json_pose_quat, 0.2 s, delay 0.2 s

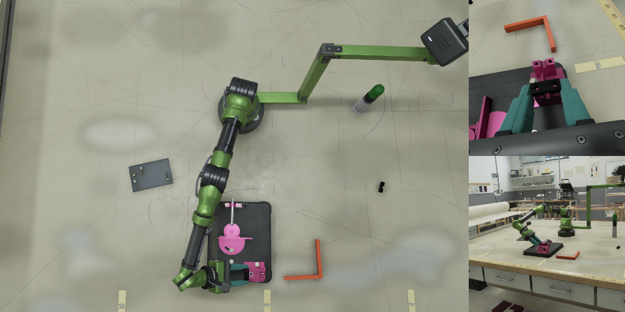R 577 4 87, 1 80 -60, 100 -1 0, 38. Camera 417 -34 1364, -18 1 -98, 0 100 1
{"arm": {"position": [0.577, 0.004, 0.087], "rotation": [0.314, -0.635, -0.629, -0.319], "gripper": 0.038}}

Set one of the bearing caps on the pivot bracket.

{"arm": {"position": [0.576, 0.004, 0.084], "rotation": [0.311, -0.638, -0.629, -0.318], "gripper": 0.027}}
